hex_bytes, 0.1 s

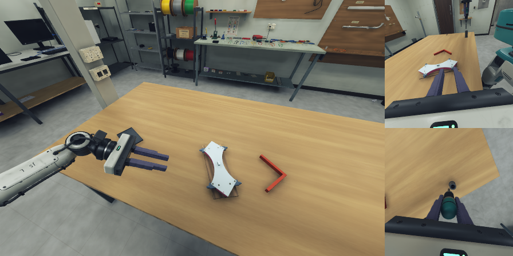R 765 293 -73, 0 100 -1, 50 0 -86, 36. L -100 404 242, 93 37 -3, -3 0 -100, 30. Base. Head 0 44. Camera 574, 0 69 72, 100 0 0

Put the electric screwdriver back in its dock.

82884483A800800800FFF800800800800800800C3F800800800800800
